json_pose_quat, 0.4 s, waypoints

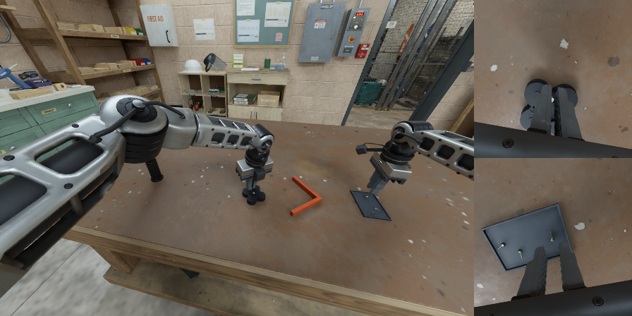R 548 -431 49, 0 -1 -100, 98 -19 0, 17. L 544 -12 35, 13 7 -99, 46 -89 0, 6. Base. Camera 128 7 445, 82 6 -57, 8 -100 0
{"right": {"position": [0.548, -0.431, 0.049], "rotation": [0.001, 0.772, 0.636, -0.003], "gripper": 0.017}, "left": {"position": [0.544, -0.012, 0.035], "rotation": [0.017, -0.968, -0.238, -0.073], "gripper": 0.006}, "base": [0.000, 0.000, 0.000]}

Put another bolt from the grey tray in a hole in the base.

{"right": {"position": [0.553, -0.416, 0.015], "rotation": [-0.002, 0.776, 0.631, 0.000], "gripper": 0.010}, "left": {"position": [0.545, -0.013, 0.035], "rotation": [0.017, -0.969, -0.238, -0.072], "gripper": 0.000}}
